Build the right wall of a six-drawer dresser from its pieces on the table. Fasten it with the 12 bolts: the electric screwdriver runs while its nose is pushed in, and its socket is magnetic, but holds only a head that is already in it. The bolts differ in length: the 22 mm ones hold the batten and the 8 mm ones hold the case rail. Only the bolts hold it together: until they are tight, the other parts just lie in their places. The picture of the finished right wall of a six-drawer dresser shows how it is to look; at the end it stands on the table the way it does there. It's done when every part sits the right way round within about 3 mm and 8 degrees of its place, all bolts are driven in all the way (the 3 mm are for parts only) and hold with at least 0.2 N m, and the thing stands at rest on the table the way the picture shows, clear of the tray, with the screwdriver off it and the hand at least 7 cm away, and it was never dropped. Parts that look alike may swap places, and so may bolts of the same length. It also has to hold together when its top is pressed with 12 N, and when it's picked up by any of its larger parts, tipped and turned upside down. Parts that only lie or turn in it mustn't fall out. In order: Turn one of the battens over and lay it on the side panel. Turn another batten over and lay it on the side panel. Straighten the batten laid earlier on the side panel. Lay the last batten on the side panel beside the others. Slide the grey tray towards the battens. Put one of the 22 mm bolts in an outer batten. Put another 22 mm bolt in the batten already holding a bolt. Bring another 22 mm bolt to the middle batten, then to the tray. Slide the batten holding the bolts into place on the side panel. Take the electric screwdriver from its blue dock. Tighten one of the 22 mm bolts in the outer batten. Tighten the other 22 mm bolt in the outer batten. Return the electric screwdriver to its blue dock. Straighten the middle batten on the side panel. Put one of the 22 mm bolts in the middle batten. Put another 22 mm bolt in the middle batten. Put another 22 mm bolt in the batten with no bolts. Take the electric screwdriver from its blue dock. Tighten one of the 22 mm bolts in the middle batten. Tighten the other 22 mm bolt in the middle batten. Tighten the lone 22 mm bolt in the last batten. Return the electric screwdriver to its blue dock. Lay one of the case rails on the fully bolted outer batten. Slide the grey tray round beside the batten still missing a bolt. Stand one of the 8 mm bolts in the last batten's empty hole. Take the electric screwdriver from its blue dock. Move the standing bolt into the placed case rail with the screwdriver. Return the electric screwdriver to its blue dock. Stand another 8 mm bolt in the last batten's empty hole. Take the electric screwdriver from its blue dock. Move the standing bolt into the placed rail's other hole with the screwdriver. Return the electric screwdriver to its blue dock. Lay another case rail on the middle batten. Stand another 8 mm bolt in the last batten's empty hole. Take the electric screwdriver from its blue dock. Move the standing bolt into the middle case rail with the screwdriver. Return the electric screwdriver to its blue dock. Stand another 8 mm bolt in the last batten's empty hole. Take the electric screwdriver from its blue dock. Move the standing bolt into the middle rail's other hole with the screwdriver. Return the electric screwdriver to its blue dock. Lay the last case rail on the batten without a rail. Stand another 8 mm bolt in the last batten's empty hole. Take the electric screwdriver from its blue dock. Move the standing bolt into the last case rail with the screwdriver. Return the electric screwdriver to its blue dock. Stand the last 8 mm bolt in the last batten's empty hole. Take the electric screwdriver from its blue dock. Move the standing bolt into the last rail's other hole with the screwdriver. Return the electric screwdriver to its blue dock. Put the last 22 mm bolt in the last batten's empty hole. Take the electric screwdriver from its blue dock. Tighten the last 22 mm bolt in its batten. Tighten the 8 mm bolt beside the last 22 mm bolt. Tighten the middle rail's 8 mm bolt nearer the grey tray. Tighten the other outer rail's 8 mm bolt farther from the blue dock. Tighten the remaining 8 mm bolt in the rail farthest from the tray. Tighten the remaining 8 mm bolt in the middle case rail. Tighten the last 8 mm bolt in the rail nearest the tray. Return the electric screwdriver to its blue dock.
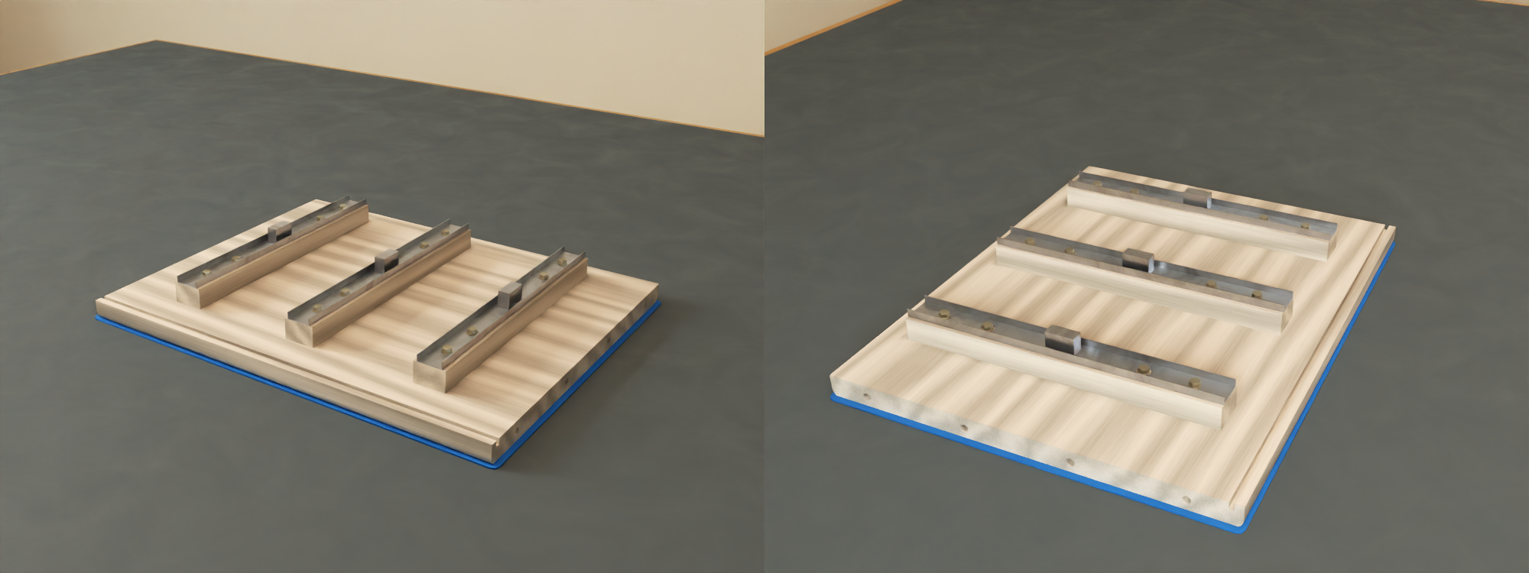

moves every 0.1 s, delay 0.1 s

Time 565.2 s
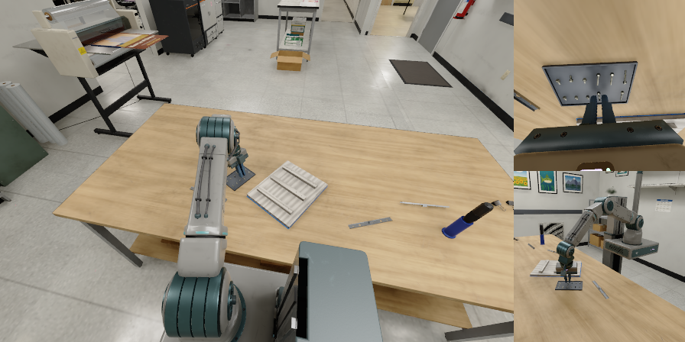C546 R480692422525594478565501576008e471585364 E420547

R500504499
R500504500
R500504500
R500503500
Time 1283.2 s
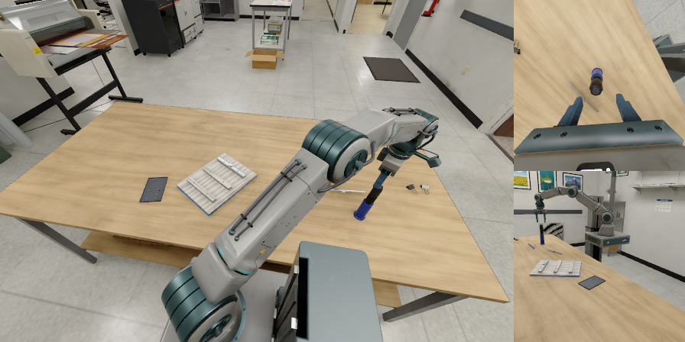C546 R607638370499600500434499425061e536565323 E420547

hold
hold
hold
hold
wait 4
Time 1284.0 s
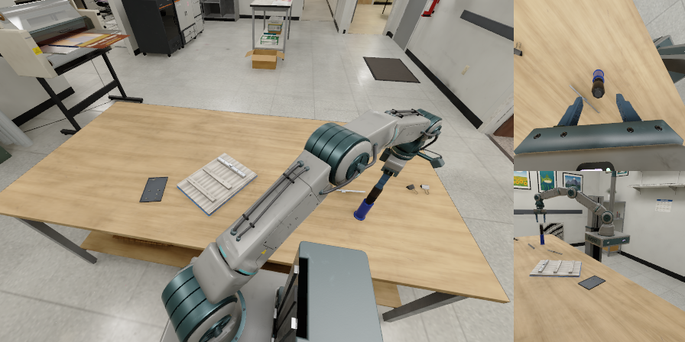C546 R608639369500600500434499425061e536565323 E420547

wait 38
R501502500500498500500
R501505500501494500500
R502512500501491500500
R502517499500490500500
R502524499500491500500
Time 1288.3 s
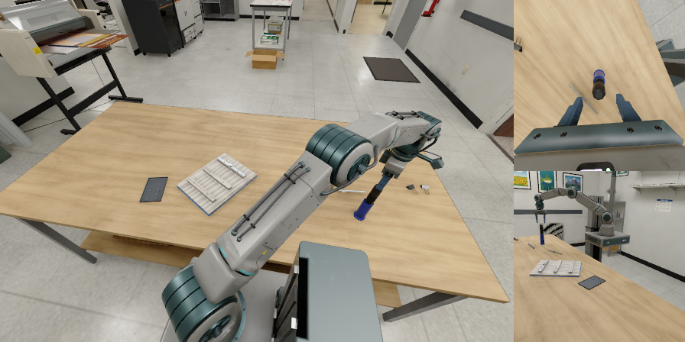C546 R609642370500600500440500420061e537566323 E420547

R502528499500493500500
R501531499500496500500
R500533500500498500500
R500530500
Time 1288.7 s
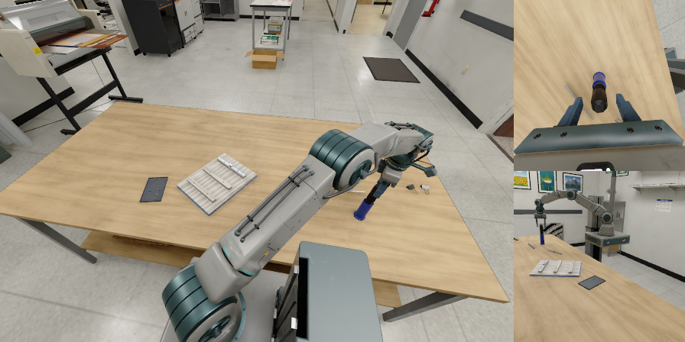C546 R609653369499600500448500415061e539571324 E420547

R500526499
R500518500
R499513500
R499507500
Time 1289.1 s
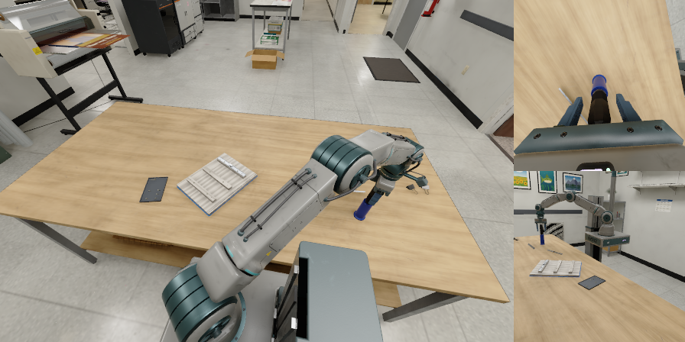C546 R609663369499600500448500415061e541574325 E420547

hold
R500500500
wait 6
R500500500500500500460
R500500500500500500460
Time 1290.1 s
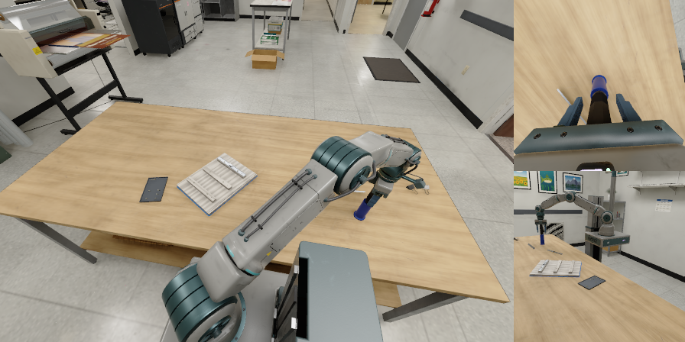C546 R609664369499600500448500415060e541574325 E420547

R500500500500500500460
R500500500500500500490
R500500500500500500490
R500500500500500500490
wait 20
R500499500
R500495500
R500490500
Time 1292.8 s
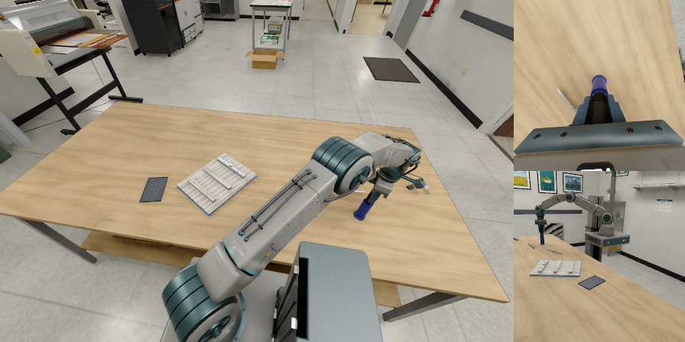C546 R609664369499600500448500415029e541574325 E420547

R500482500
R500476500
R500472500
R500469500
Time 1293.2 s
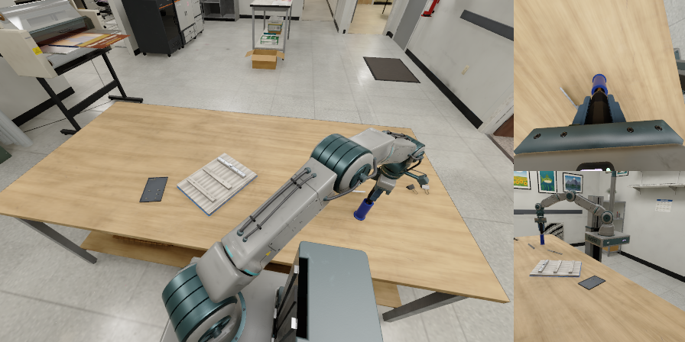C546 R609658369499600500448500415029e540572324 E420547

R500465500
R500462500
R501458501
R499458500
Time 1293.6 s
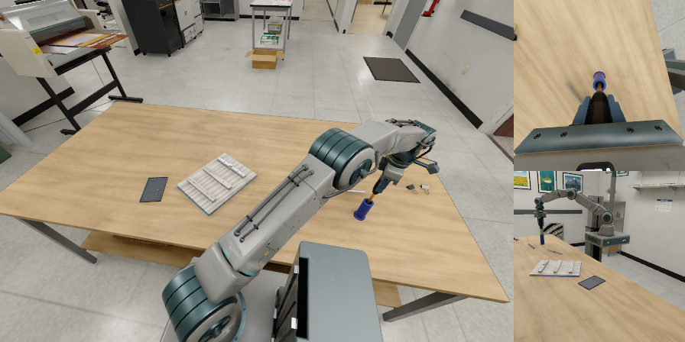C546 R609643369500600500448500415029e538566322 E420547

R495460501
R488466502
R478475504
R468485506
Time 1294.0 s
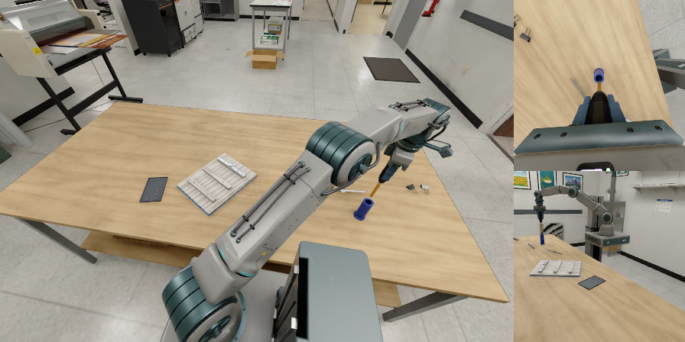C546 R606628370500600500448500415029e533560321 E420547

R458495509
R451502511
R448505511
R448505511
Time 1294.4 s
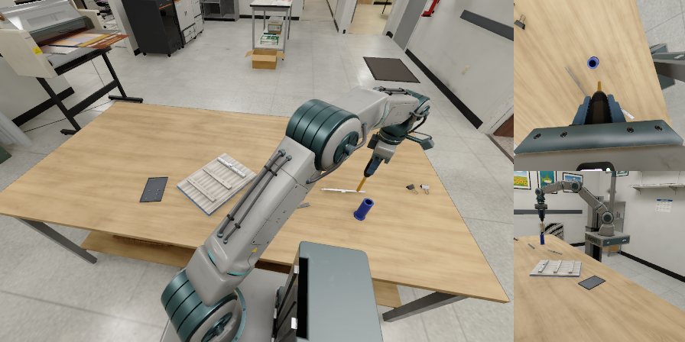C546 R592627373500600500448500415029e524550321 E420547

R447506510
R447506511
R446505512
R446504513
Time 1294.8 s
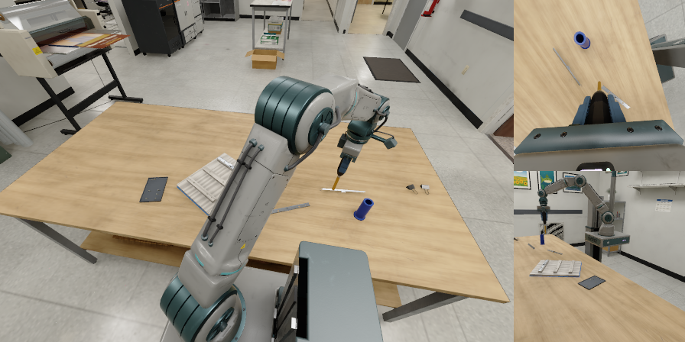C546 R568630378500600500448500415029e508540320 E420547

R445506513
R445507512
R446508511
R447508511
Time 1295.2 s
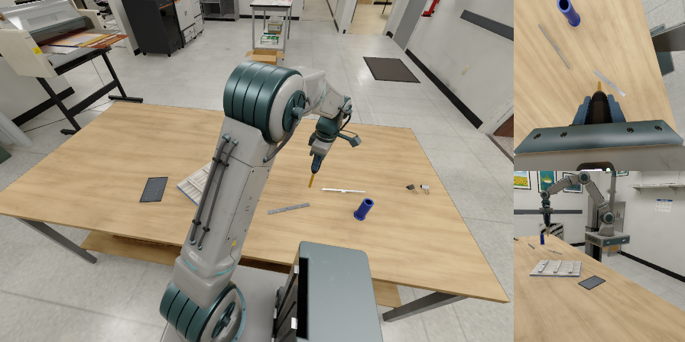C546 R546633382500600500448500415029e498535319 E420547

R447507512
R447505513
R446504513
R445505512
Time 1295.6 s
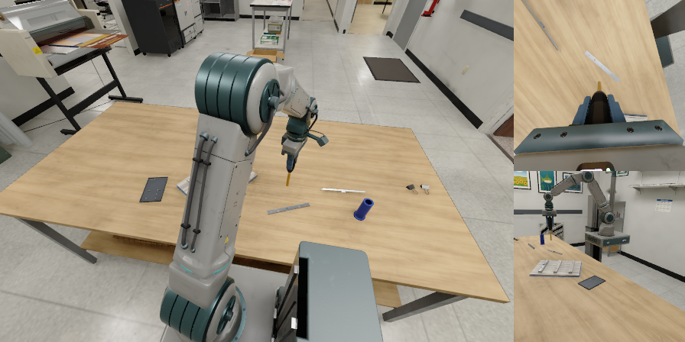C546 R527636387500600500448500415029e491533319 E420547

R445506513
R445507513
R445508511
R445508510
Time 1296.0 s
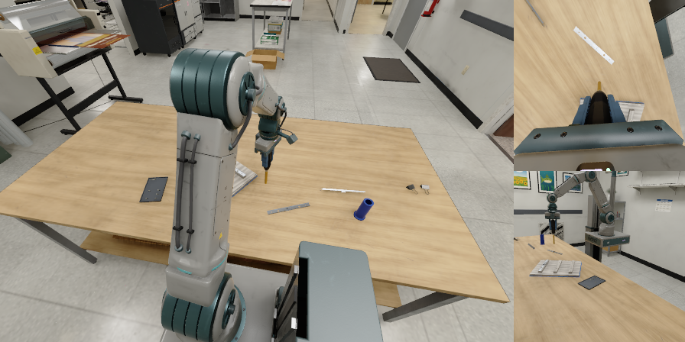C546 R502639392500600500448500415029e481533321 E420547

R445507511
R446507512
R446506512
R446506512
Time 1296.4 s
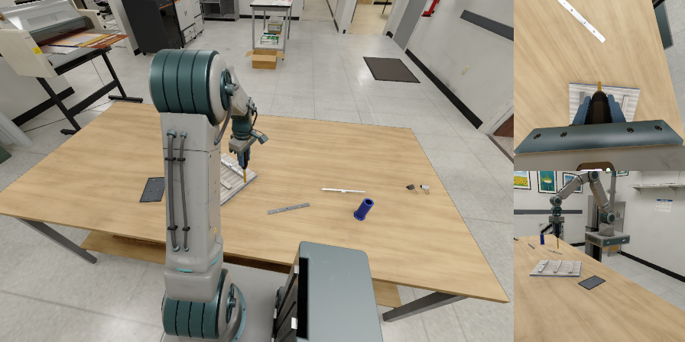C546 R480642397500600500448500415029e473534325 E420547

R446505513
R446506513e482509512
R446507513
R447507512
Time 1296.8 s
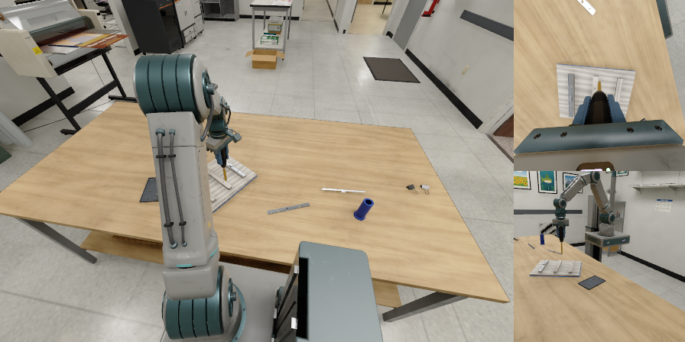C546 R461644401500600500448500415029e466537328 E420547

R446507511
R446506511
R447507510
R451507509
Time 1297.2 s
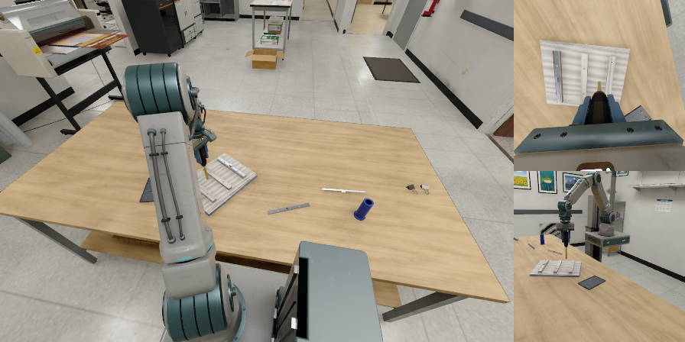C546 R436648406500600500448500415029e454544335 E420547

R460509507
R471509506
R484508504
R493505502
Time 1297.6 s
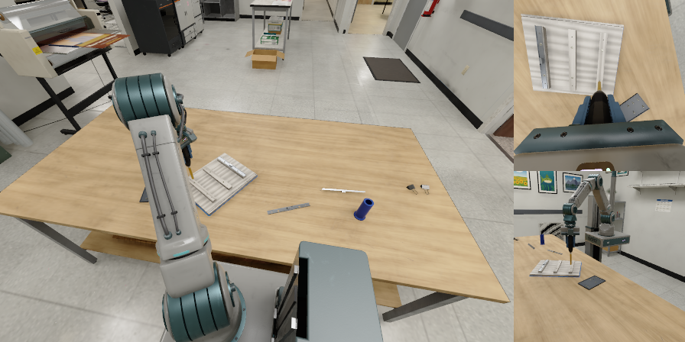C546 R421652409500600500448500415029e448549338 E420547

R498502500
hold
hold
hold
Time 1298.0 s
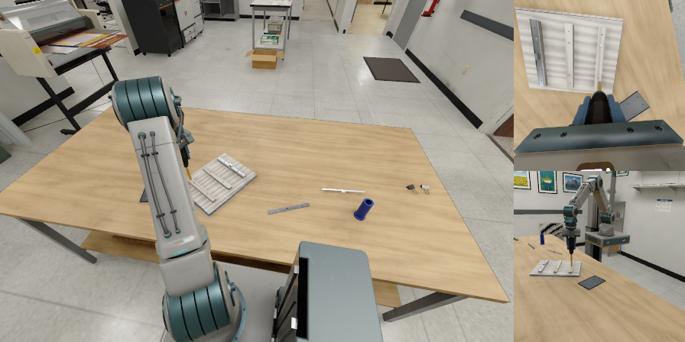C546 R420653409500600500448500415029e447549338 E420547

hold
hold
hold
hold
hold
hold
hold
hold
hold
R500499500
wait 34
R501500500
R502501500
R503502499
R503503498
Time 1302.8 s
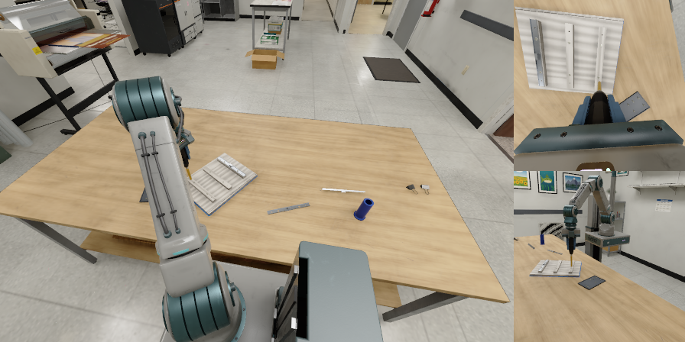C546 R420654409500600500448500415029e448549339 E420547

R503503498
R504503498
R504503499
R504503499
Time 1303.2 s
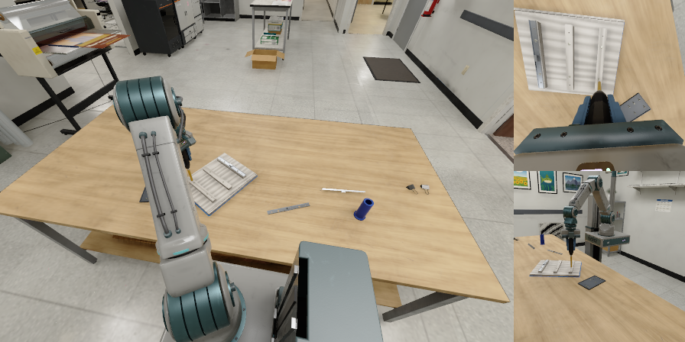C546 R422655409500600500448500415029e448549339 E420547

R503502499
R503502498
R502502499
hold
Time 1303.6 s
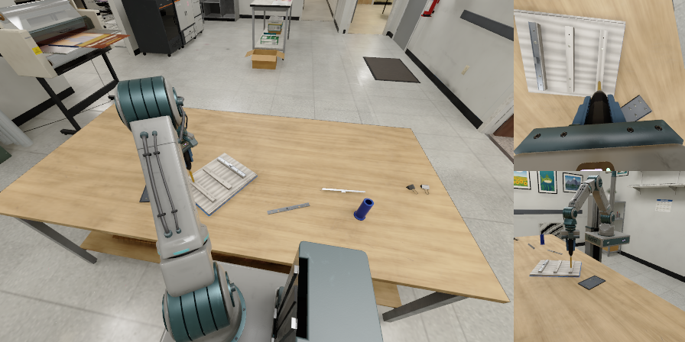C546 R423657408500600500448500415029e449549339 E420547

R500501500
hold
hold
R500500500
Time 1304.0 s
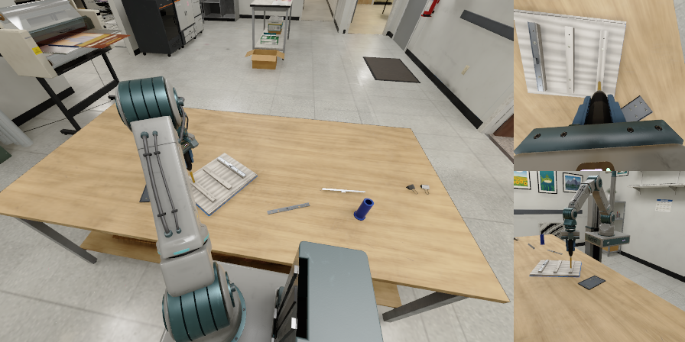C546 R423657408500600500448500415029e448550339 E420547

hold
R500500499
hold
R500499500
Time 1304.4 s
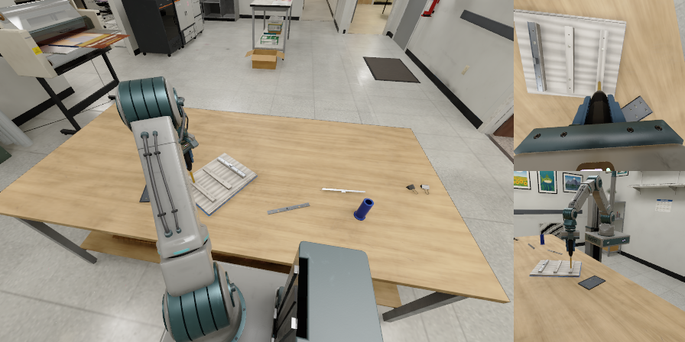C546 R423658408500600500448500415029e448550339 E420547

hold
hold
hold
R500499499
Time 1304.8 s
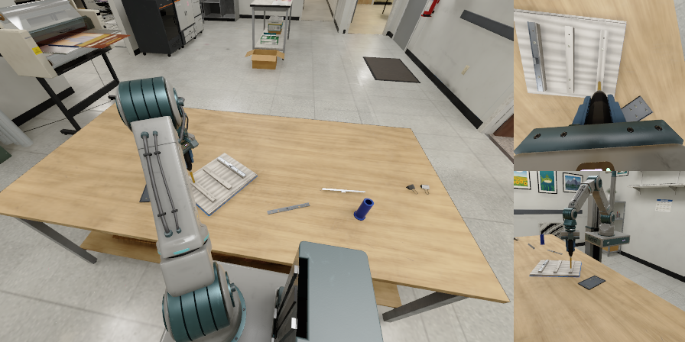C546 R423658408500600500448500415029e448550340 E420547

hold
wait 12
R500499500500503500500
R499499500500509500500
R499500499500515500500
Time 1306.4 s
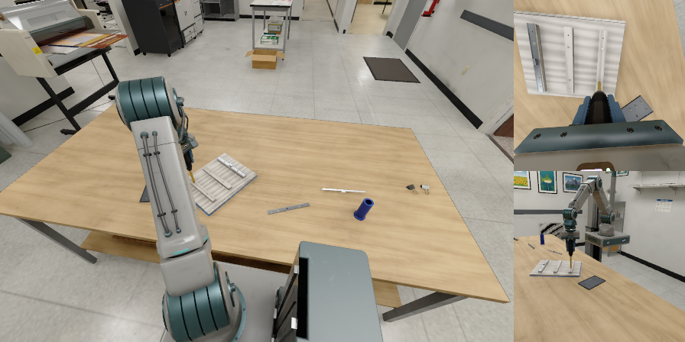C546 R423658408500600500443500418029e448550339 E420547

R500500498500518500500
R501500498500519500500
R500500499500519500500
R499500500500519500500
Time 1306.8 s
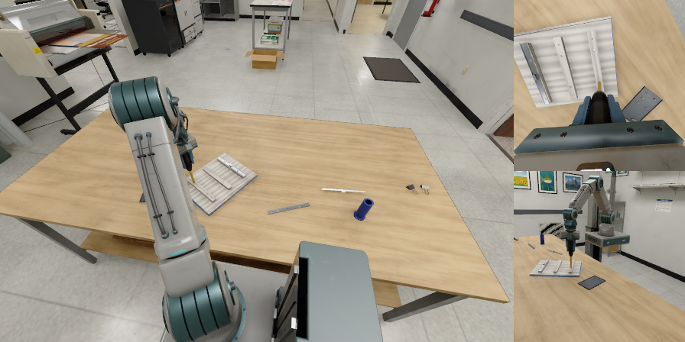C546 R423658408500600500424500435029e445550338 E420547

R500499500500518500500
R500499499500518500500
R500499500500518500500
R499500501500518500500
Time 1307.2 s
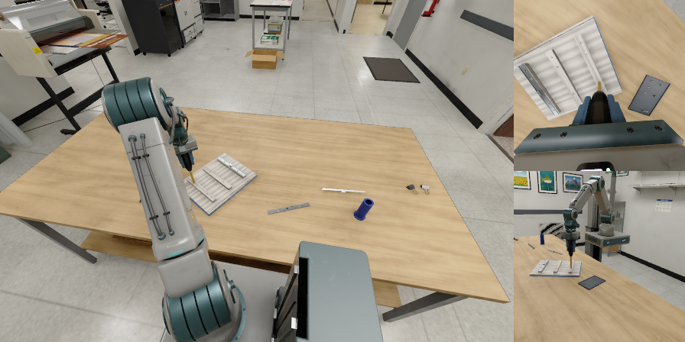C546 R423658408500600500411500454029e444550338 E420547

R500500500500519500500
R501500499500519500500
R500500500500518500500
R499500501500518500500
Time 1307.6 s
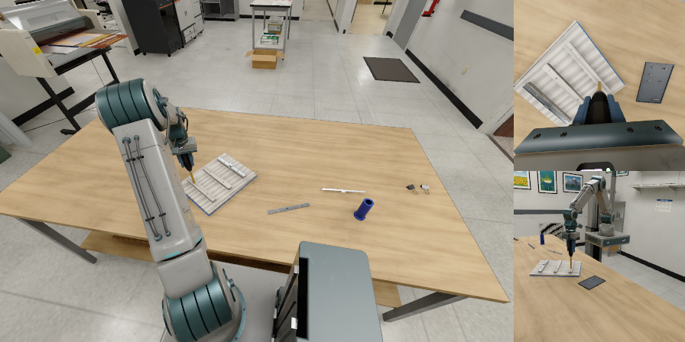C546 R423658408500600499402500482029e441551337 E420547

R499500500500518500500
R500500499501516500500
R500500499500509500500
hold
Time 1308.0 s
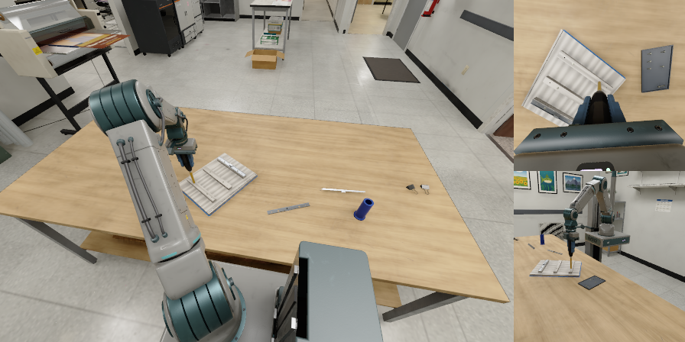C546 R423658408500600500400500502029e439551336 E420547

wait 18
R500499500
R500497500
R500495499
R500492499
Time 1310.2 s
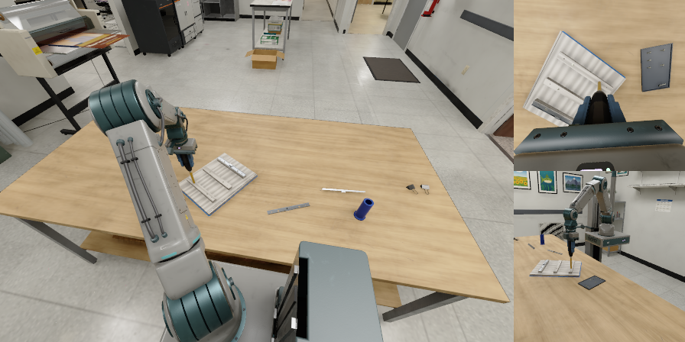C546 R423658408500600499400500502029e439551336 E420547

R500489499
R501488502
R504487506
R508488512
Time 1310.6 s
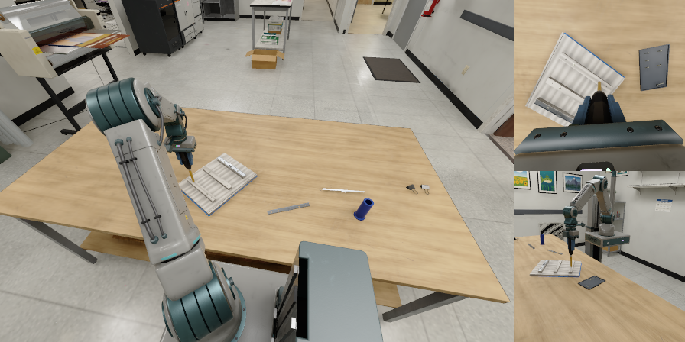C546 R423654409500600499400501502029e440549335 E420547

R514491521
R519495529
R523497536
R524498540
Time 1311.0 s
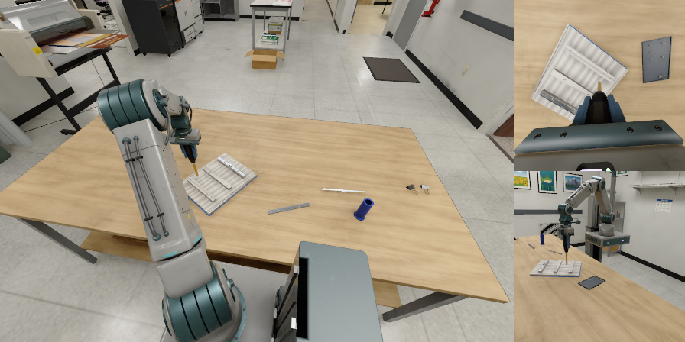C546 R428651416500600499400500502029e442552339 E420547

R525499541
R525500541
R525499541
R525499539
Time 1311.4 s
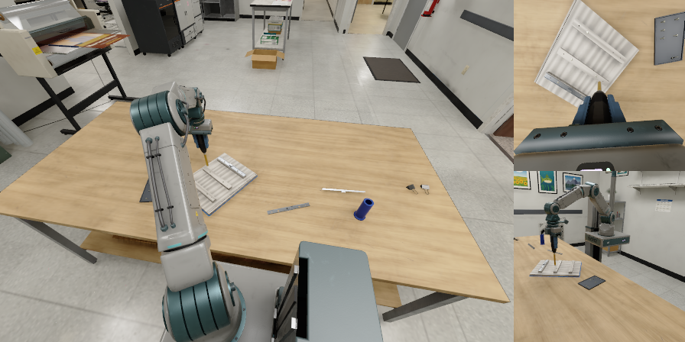C546 R438651432500600499400500502029e447563350 E420547

R523500537
R520501532
R515503525
R510504516
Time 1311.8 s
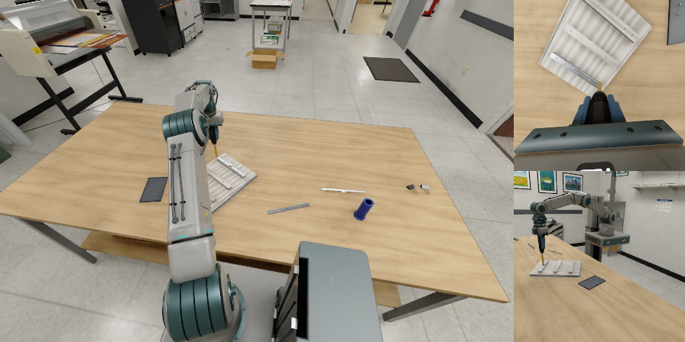C546 R448651449500600499400500502029e456585362 E420547

R505504508
R501503503
hold
hold
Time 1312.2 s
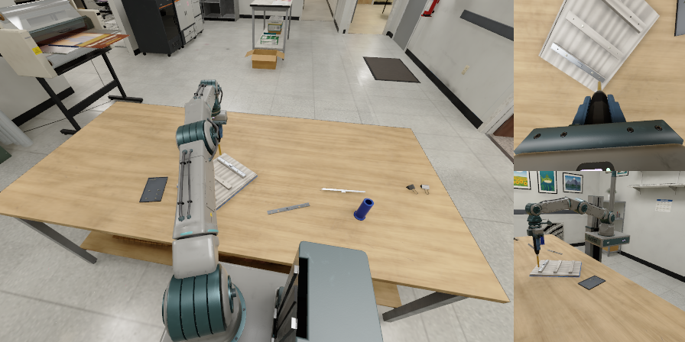C546 R450653452500600499400500502029e457590364 E420547

hold
hold
hold
hold
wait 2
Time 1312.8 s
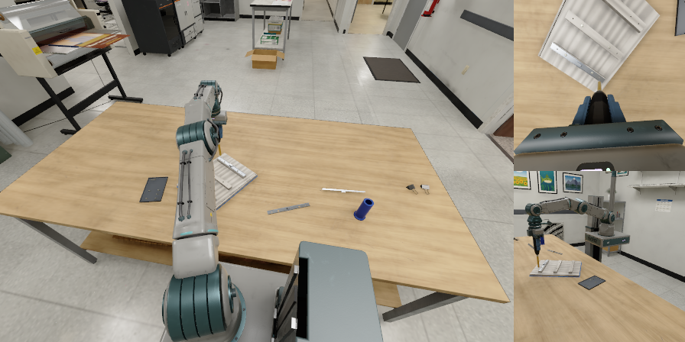C546 R449653452500600499400500502029e457590364 E420547

hold
hold
hold
hold
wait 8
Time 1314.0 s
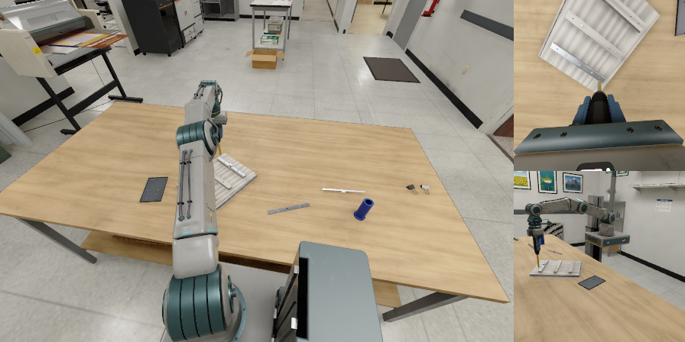C546 R449653452500600499400500502029e457590364 E420547

hold
hold
hold
hold
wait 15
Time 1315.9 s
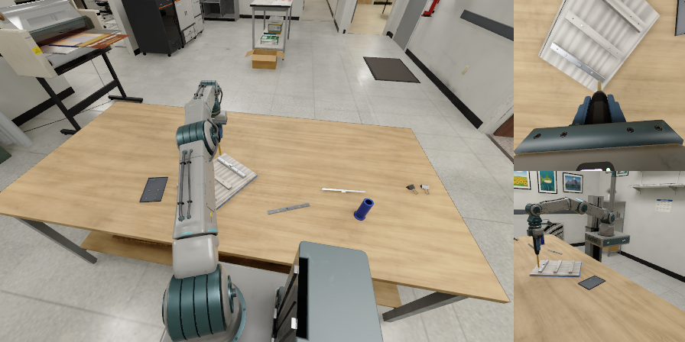C546 R449653452500600499400500502029e457590364 E420547

hold
hold
hold
hold
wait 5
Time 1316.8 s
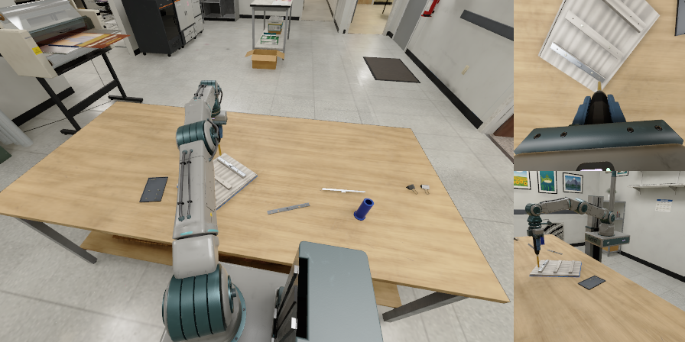C546 R449653452500600499400500502029e457590364 E420547

hold
hold
hold
hold
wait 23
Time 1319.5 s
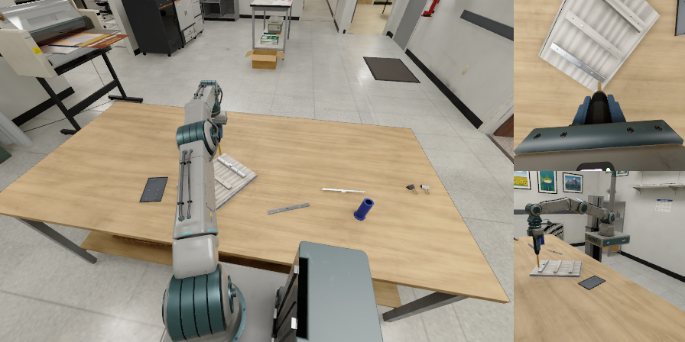C546 R449653452500600499400500502029e457590364 E420547

hold
hold
hold
hold
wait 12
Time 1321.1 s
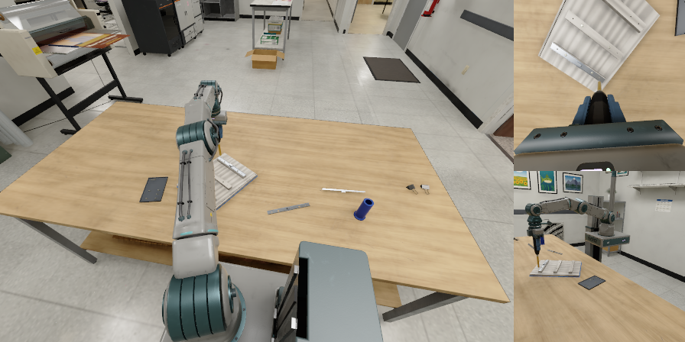C546 R449653452500600499400500502029e457590364 E420547

hold
hold
hold
hold
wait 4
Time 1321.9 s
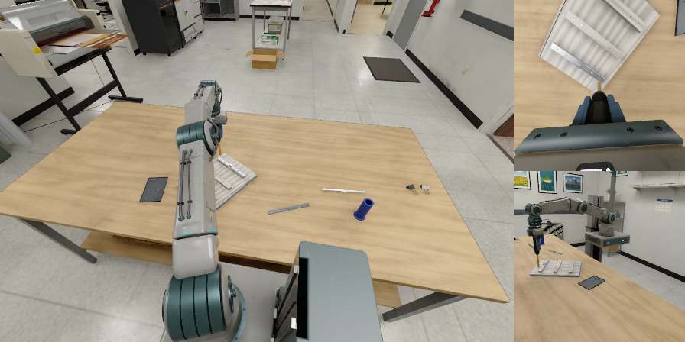C546 R449653452500600499400500502029e457590364 E420547

hold
hold
hold
hold
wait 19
